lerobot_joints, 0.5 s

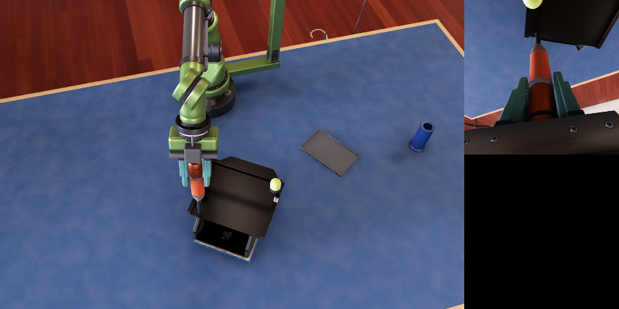R joints 16 13 1 89 -21 73 -20, 451 -122 266, 27 -8 -96, 26 96 -1, 35. Camera 962 -178 1086, -55 15 -82, 26 97 0
{"j1.pos": 15.6, "j2.pos": 12.9, "j3.pos": 0.8, "j4.pos": 89.0, "j5.pos": -21.0, "j6.pos": 72.6, "j7.pos": -19.5, "grip.pos": 37}

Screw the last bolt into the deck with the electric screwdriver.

{"j1.pos": 15.7, "j2.pos": 13.2, "j3.pos": 0.8, "j4.pos": 89.5, "j5.pos": -20.5, "j6.pos": 71.8, "j7.pos": -19.4, "grip.pos": 0}
